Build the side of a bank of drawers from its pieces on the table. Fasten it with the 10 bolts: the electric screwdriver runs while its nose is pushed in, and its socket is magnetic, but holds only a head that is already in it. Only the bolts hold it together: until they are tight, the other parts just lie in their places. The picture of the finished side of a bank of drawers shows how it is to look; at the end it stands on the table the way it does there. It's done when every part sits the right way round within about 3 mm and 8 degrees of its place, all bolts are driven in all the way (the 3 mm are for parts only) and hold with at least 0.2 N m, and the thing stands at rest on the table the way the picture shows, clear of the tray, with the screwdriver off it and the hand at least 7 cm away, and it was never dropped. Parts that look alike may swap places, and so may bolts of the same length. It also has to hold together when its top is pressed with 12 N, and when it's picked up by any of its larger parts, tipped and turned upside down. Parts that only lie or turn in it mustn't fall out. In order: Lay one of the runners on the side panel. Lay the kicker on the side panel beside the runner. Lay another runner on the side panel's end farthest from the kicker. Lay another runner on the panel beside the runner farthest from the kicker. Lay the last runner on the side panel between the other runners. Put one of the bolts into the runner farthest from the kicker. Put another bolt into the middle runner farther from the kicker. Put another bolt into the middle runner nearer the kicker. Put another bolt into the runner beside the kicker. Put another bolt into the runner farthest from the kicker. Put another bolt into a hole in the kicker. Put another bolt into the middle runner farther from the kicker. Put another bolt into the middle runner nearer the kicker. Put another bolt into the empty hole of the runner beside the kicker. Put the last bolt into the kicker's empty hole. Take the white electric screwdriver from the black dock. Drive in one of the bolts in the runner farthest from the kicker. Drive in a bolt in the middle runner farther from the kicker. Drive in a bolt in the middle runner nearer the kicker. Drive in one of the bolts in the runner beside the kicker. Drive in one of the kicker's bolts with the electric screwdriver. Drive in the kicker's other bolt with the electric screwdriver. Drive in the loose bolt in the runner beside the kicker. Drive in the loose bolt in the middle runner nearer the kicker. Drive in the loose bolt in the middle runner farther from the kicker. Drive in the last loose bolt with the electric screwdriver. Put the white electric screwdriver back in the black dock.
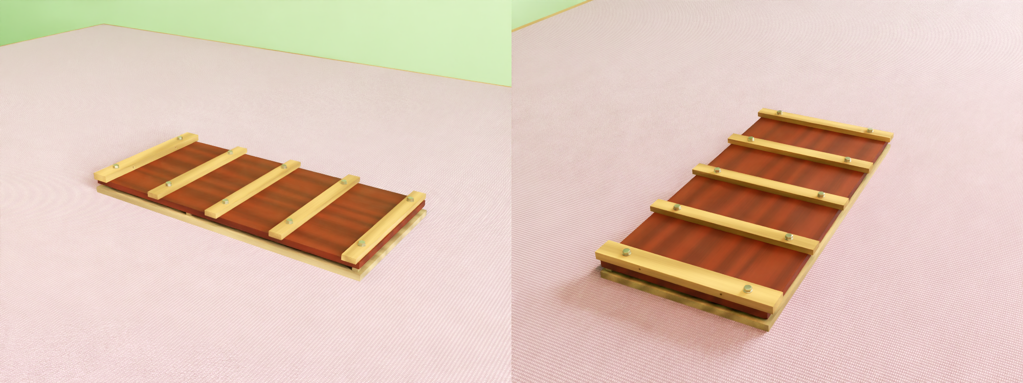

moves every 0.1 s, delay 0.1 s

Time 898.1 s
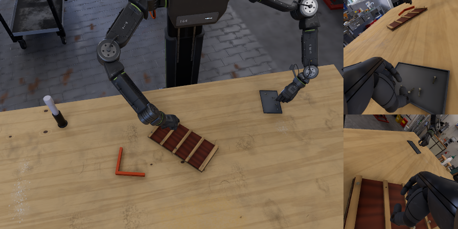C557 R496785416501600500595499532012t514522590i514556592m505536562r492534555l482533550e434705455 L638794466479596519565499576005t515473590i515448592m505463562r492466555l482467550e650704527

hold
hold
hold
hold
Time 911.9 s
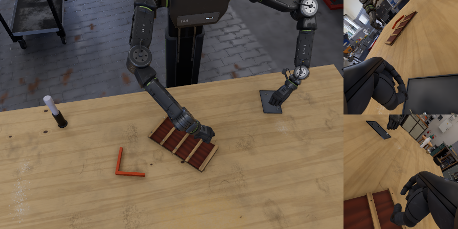C557 R533776396500600500600500501012t514522590i514556592m505536562r492534555l482533550e465705445 L627792454491599488581514558000t515467590i516456592m506463559r492465552l482467547e650705528

L490498488490507497500
L490498488490506496500
L490498489490506496500
L490498489490507496500
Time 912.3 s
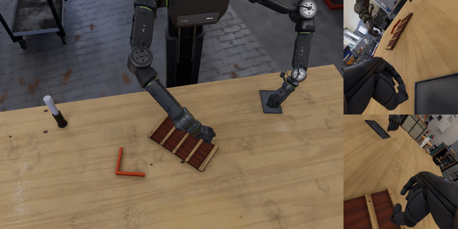C557 R534776395500600499600500501012t514522590i514556592m505536562r492534555l482533550e466705445 L623791449494597477586517549000t515467590i516456592m506463559r492465552l482467547e649707527

L490498488490507497500
L490499488490507497500
L489499488490507497500
L490498488490506496500
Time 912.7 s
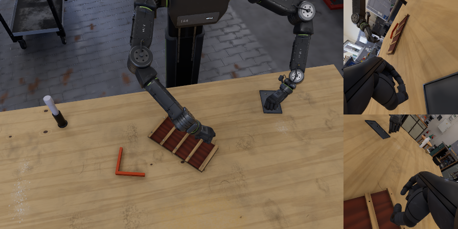C557 R534776395500600499600500501012t514522590i514556592m505536562r492534555l482533550e465705445 L620791444495594466590519539000t515467590i516456592m506463559r492465552l482467547e648709525

L490498488490506496500
L490498488490507496500
L490499488490507496500
L490499488490507496500
